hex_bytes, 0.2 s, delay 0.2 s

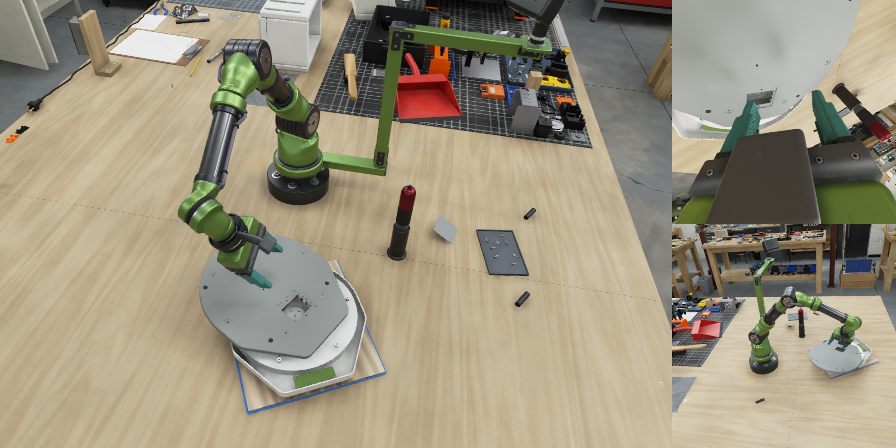R -99 758 643, 45 87 22, 21 -34 91, 67. Camera 896, 3 70 71, 100 -5 0

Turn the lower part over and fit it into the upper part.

70B7068867FC9CF490303
